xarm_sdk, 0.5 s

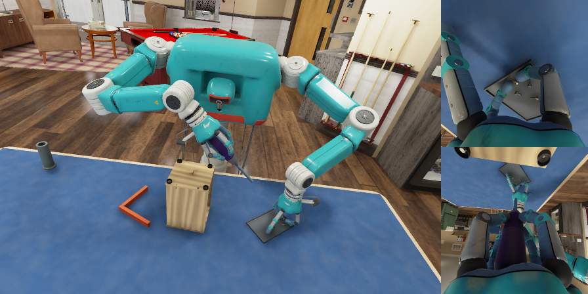R 435 48 280, 4 69 -72, -76 49 42, 25, tips 0 -19 123, 18 0 123, 0 19 122, -19 0 123. L 417 295 2, 0 1 -100, 68 73 0, 11, tips 0 12 111, 97 0 108, 0 -12 111, -96 0 108. Base. Camera 1038 39 695, -83 -1 -55, -9 99 11
right.set_servo_cartesian([435.2, 48.3, 279.9, 149.6, 33.0, -140.5])
right.set_gripper_position(168)
right.move_thumb(0.0, -19.4, 122.6)
right.move_index(18.4, 0.0, 122.9)
right.move_middle(0.0, 18.9, 122.1)
right.move_ring(-19.1, 0.0, 123.2)
left.set_servo_cartesian([416.6, 295.0, 2.1, 179.7, -0.3, 136.9])
left.set_gripper_position(74)
left.move_thumb(0.0, 12.1, 111.0)
left.move_index(96.5, 0.0, 108.3)
left.move_middle(0.0, -12.3, 110.9)
left.move_ring(-95.8, 0.0, 108.4)
base.move(0.0, 0.0, 0.0)

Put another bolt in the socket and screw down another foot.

right.set_servo_cartesian([435.2, 48.3, 280.6, 149.6, 33.1, -140.5])
right.set_gripper_position(68)
right.move_thumb(0.0, 0.7, 111.6)
right.move_index(-10.6, -1.0, 104.9)
right.move_middle(-1.0, -8.0, 106.1)
right.move_ring(10.9, -1.0, 104.2)
left.set_servo_cartesian([416.5, 295.2, 1.3, 179.7, -0.3, 136.9])
left.set_gripper_position(0)
left.move_thumb(0.0, 3.4, 110.9)
left.move_index(96.0, 0.0, 108.4)
left.move_middle(0.0, -3.9, 110.9)
left.move_ring(-95.5, 0.0, 108.9)
